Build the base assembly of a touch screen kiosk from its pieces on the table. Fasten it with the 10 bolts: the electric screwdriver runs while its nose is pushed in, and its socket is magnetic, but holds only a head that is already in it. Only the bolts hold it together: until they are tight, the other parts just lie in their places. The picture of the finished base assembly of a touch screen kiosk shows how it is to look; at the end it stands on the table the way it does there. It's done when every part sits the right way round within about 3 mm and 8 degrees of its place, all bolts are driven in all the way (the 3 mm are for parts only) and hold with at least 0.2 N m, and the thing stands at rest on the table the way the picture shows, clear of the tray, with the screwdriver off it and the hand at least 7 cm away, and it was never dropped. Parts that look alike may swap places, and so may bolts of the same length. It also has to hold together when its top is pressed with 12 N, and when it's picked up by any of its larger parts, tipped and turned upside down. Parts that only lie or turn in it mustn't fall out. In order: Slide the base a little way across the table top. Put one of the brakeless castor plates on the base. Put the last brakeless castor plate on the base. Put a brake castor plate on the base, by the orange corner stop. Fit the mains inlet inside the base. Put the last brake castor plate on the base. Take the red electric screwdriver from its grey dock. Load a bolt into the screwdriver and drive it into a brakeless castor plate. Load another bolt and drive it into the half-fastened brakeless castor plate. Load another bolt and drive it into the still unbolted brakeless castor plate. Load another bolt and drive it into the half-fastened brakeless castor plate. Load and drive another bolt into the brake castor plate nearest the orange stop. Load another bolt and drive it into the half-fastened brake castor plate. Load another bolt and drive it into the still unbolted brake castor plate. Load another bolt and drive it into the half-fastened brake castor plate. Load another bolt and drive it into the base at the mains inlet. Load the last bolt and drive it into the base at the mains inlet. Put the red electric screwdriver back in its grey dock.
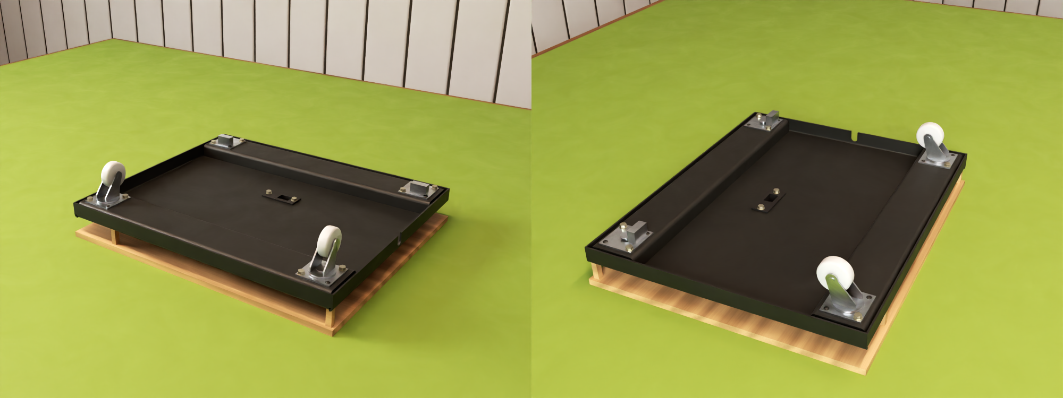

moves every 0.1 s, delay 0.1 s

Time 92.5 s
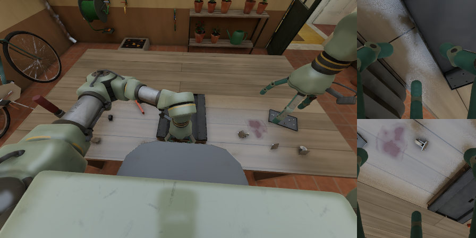C558 R590584319499600501400499502127t500427649i561535650m439535650e637539268 L500625305501600500507500600070t500543647i537479646m463479646e434571328

R499536499502476510500t500519499i475486497m525486497 L452475511
R500540498503474511500t500511498i485491495m515491495 L449473511
R500541497504473511500t500503495i507504495m493504495 L448471512
R500542496505474511500t500484496i503502497m497502497 L449471514
R500541497506474511500t500491497 L451470516
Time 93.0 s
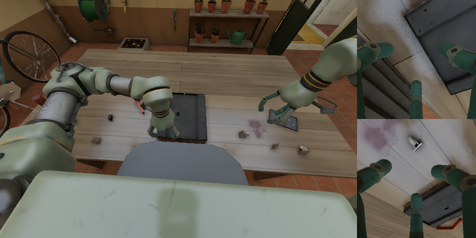C558 R589600319483599500407484465063t500453648i531518648m469518648e641548261 L480615311501600500507499600070t500543647i537479646m463479646e409560323

R499541498507474511500t500503499i493496499m507496499 L451469517
R499541499508473512500t500513500i490494500m510494500 L450469517
R499543499509473512500t500512500i489494500m511494500 L448470517
R499546499511471513500t500512500i494497500m506497500 L447469516
R500546499512472512500t500512500i495497500m505497500 L446468516
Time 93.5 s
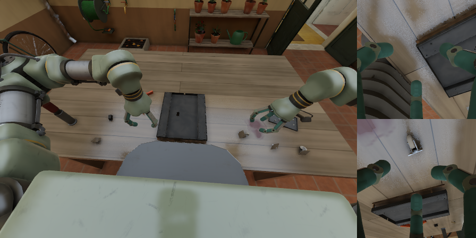C558 R589616318468595500428476435053t500455647i525515647m475515647e642553257 L461604317501600500507500600070t500543647i537479646m463479646e391551314

R500540499511476511500t500512500 L446469517
R500530500509482508500t500513500 L445471518
Rt500507499i498499499m502499499 L446472517
R499507499t500508497i489494495m511494495 L447472515
Rt500515493i479488488m521488488 L450472513
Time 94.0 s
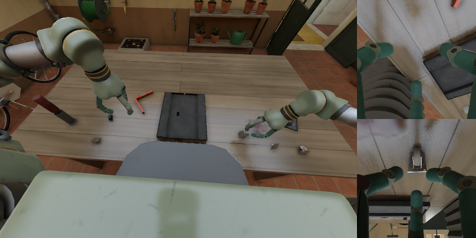C558 R589631318455589500456477413034t500472647i520512647m480512647e642559256 L439592325501600500507500600070t500543647i537479646m463479646e374542298

Rt500519491i475485484m525485484 L454474512
Rt500514494i484490489m516490489 L464480509
Rt500492506i514509508m486509508 L474486507
L486492503
hold
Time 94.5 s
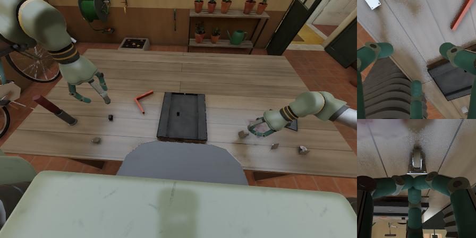C558 R589632318454589500457478413001t500487641i506501639m494501639e642559256 L422583329501600500507500600070t500543647i537479646m463479646e367538287

Ri507505503m493505503
hold
hold
hold
hold
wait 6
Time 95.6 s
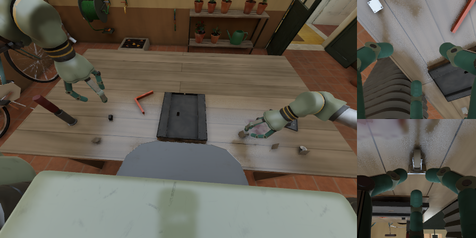C558 R589632318455589500456478413029t500477647i520511647m480511647e642559256 L421582330501600500507500600070t500543647i537479646m463479646e367537286

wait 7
R499500499
R498503498
R496509498e498501505
R493516497
R491518498
R491518498501500500500
R493513499
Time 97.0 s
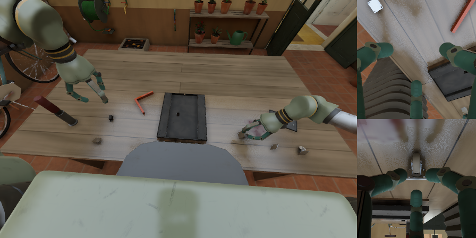C558 R586639318454589500457478413029t500477647i520511647m480511647e641562258 L421583330501600500507500600070t500543647i537479646m463479646e367538286

R496508499
R497504499
hold
hold
hold
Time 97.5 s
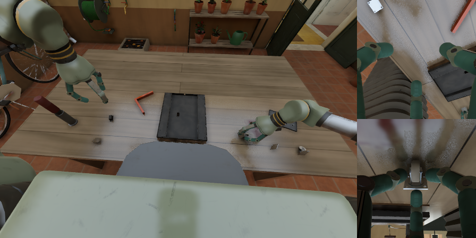C558 R585642318454589501457479413029t500477647i520511647m480511647e641563258 L421583330501600500507500600070t500543647i537479646m463479646e367538286

Rt500505500i496498500m504498500
Ri495498500m505497500
Rt500505500i495497500
Rt500505500i495497500m505497500
Rt500505500i495497500m505497500
Rt500502499i497498499m503498499
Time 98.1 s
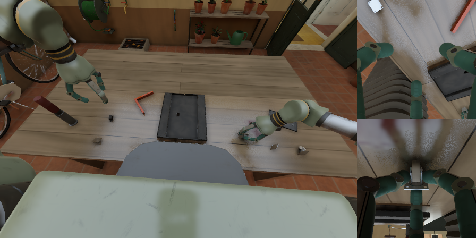C558 R585642318454589501457479413017t500483647i515509647m486508647e641563258 L421583330501600500507500600070t500543647i537479646m463479646e367538286

Rt500505497i492495495m507496496
Rt500509495i488492492m511494493
Rt500511495i487492492m511494493
Rt500510495i489492493m509495494
Rm509496495
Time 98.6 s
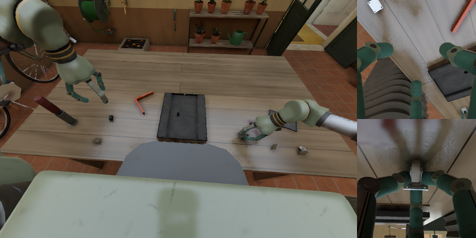C558 R585642318454589501456479413012t500484646i512508646m489506645e641563258 L421583330501600500507500600070t500543647i537479646m463479646e367538286

hold
hold
Ri490491493
R500498500
R500496500m508496496
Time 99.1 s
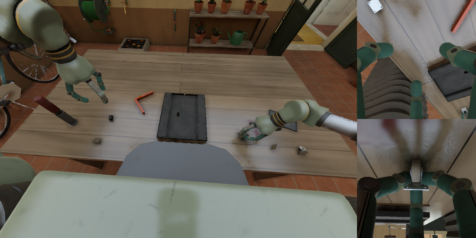C558 R585642318454589501456479413012t500485646i512508646m490506645e641563258 L421583330501600500507500600070t500543647i537479646m463479646e367538286

R500492500
R500485499
R500479498
R500477498i490490493
R500478498 L499499499
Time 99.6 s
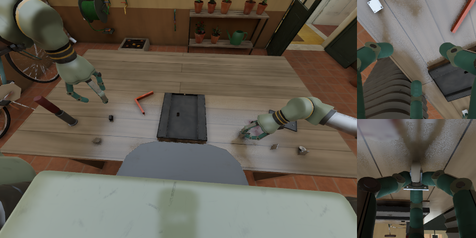C558 R585637318454589501456479413012t500485646i512508646m490506645e641562258 L421583330501600500507500600070t500543647i537479646m463479646e367538286

R500485498t500510495m507496496
R500491499
hold
L500499499
hold
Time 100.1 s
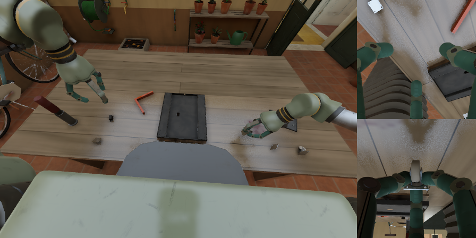C558 R585633318454589501456479413012t500485646i512508646m490506645e642560256 L420583330501600500507500600070t500543647i537479646m463479646e367538286

hold
Ri490490493
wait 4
Ri490489493m506496497
hold
hold
Rt500511494
hold
hold
